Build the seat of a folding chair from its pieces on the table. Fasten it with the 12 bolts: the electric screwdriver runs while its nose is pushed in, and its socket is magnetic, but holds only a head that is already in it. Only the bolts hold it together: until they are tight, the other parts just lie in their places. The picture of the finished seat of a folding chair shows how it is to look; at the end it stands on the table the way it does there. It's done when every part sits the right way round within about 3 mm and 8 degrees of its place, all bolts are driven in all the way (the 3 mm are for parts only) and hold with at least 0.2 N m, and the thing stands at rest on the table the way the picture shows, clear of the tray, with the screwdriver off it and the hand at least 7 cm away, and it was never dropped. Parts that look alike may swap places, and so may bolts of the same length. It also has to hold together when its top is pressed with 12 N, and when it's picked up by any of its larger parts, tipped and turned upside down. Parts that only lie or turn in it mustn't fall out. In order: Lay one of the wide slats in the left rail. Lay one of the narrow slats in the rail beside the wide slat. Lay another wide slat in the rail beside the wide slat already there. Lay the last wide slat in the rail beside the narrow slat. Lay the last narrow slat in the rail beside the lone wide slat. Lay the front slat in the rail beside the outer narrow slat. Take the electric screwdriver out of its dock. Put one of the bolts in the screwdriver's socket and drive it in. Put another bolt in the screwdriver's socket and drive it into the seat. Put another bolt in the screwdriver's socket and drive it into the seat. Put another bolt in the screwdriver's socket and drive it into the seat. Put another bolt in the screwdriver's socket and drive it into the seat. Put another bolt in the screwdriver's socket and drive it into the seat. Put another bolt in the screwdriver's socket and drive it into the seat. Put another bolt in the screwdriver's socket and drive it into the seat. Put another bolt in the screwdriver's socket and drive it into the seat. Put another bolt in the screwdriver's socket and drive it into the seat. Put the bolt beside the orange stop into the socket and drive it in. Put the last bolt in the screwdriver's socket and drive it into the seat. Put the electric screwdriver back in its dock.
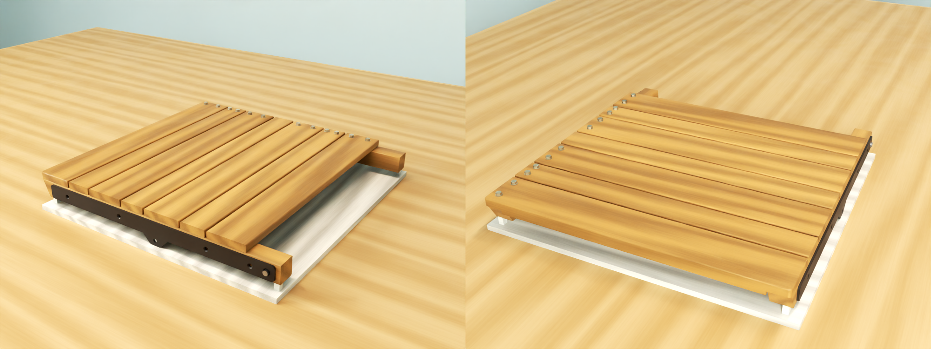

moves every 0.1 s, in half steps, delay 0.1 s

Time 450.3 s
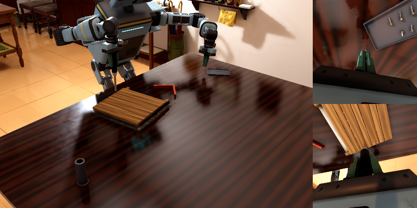C530 R442669653500600499434499425029e373636672 L574718757482596479558493419002e572663846

R570482557 L441490483467558500500
R569482558 L446492483466554499500
R570486557 L448492482466552496500
R573488557 L448492482463552495500
R575490556e568478506 L448492479461552492500
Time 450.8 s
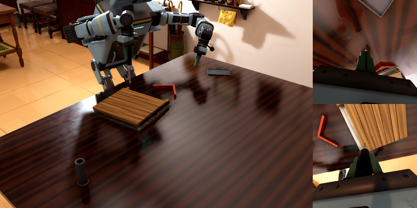C530 R460665667500600499434499425029e386632671 L560715753470589465515468406002e571663849

R573490557 L449492476458552491500
R569488555 L451490472457550490500
R566488550 L455490472458546487500
R565492548 L458492472458544487500e499508498
R567490552 L457492471454544485500
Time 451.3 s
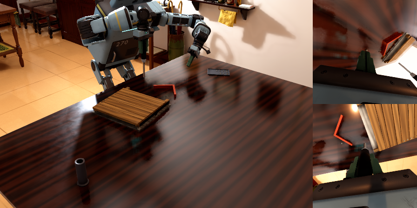C530 R481663683500600499433499425029e409627675 L546713745456575450466435433002e570667850

R569490555 L458490468451542484500
R570490552 L458492465450540482500
R569490548 L460492464449538481500
R566494546 L463492465450534478500
R559496543 L468492466450532478500
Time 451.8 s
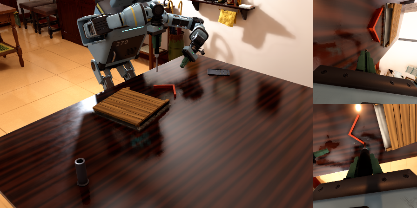C530 R500660697500600499434499425029e428624683 L534711736446557438437424485002e569674846

R545498533 L466490462449530476500
R530500521 L467492457446528476500
R515504512 L466494455443526475500
R506504506 L469496456445524474500
R502502503 L469494460445520474500
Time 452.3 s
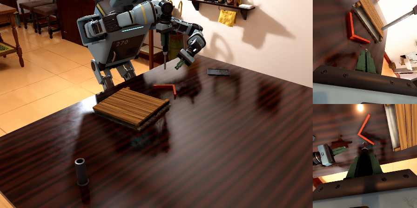C530 R509661704500600499433499425029e436624688 L525709725439537430424447538002e566687839

L469494460446518473500
L468492459446514473500e475552466
Re496494501 L469492456450512475500
L469496456461508480500
L471498459472506487500
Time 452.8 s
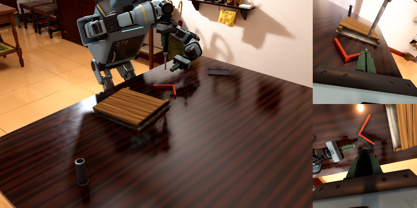C530 R509661704500600499434499425029e436624688 L518707714435519426424487564002e560699832

L474504467
L478502474496500498500
L486498483
L492498491
L498500497500500500500
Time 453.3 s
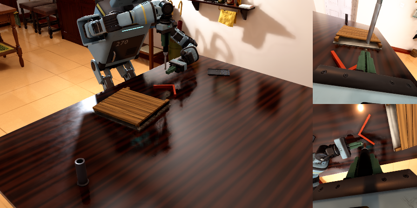C530 R509661704500600499434499425029e436623688 L512707706434514426425501566002e556704823

hold
hold
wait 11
L496500498
L495500496
L494498494
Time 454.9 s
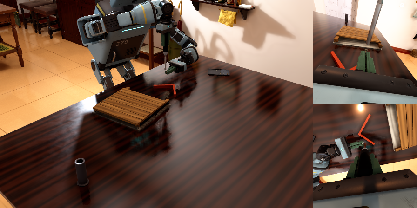C530 R509661704500600499434499425029e436623688 L511707705434514426425500566002e556704822

L492498495
L493496497
L495494496
L495492496
L493492497
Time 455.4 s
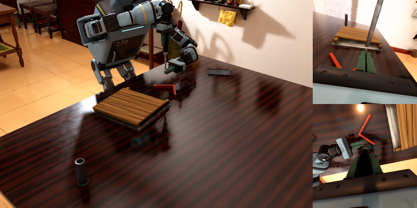C530 R509661704500600499434499425029e436623688 L509706704434514426425500566002e556703821

L494494499
L498496501
L500496500
L500494500
L499492498
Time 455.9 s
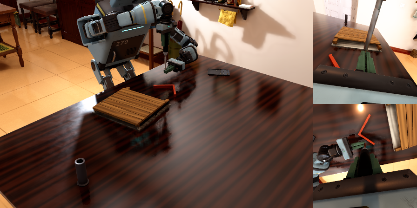C530 R509661704500600499434499425029e436623688 L509704704434514426425500566002e556703820

L500490500
L500484500
L500478500
hold
hold
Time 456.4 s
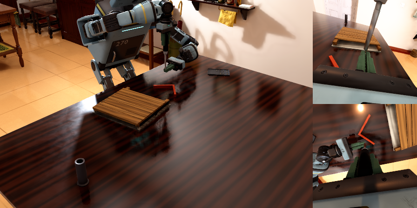C530 R509660704500600499434499425029e436623688 L509702704434515426425500566002e558701820

hold
hold
L498498501
L500500500
hold
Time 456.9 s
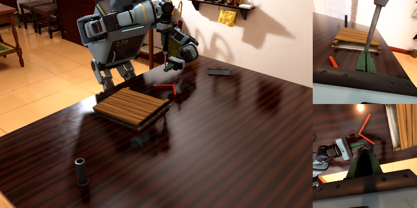C530 R509660704500600499434499425029e436623688 L509702703434514426425501566002e558701820

hold
hold
hold
hold
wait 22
L500498500498500501515
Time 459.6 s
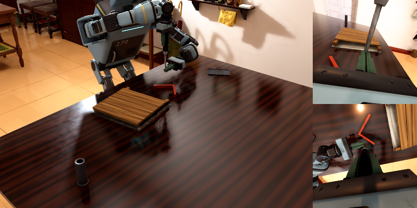C530 R509660704500600499434499425029e436623688 L509702703434514426425500566001e557701820

L500498500498500501508
hold
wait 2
L503498505
L508496509500500500500
R499502498 L518498517508498505500
